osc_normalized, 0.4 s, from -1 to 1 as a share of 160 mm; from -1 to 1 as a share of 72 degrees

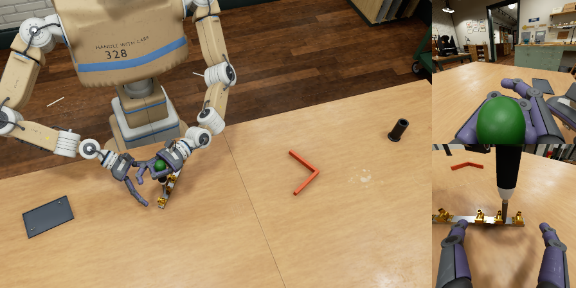R 505 -90 52, 59 66 -47, 74 -67 0, 126, tips 0 -74 146, 0 74 146. L 560 -130 178, 37 -93 -1, -93 -37 1, 0, tips 0 2 139, 0 18 63. Base. Camera 1150 -151 1131, -54 24 -81, 40 92 1

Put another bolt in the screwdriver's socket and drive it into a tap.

[0.000, 0.000, 0.000, 0.000, 0.000, 0.000, -1.00, 0.000, 0.000, 0.000, 0.000, 0.000, 0.000, -0.003, 0.000, -0.006, 0.000, 0.000, 0.000, 1.00, 0.000, 0.000, 0.000, 0.000, 0.000, 0.000, 0.000, 0.000, 0.000]
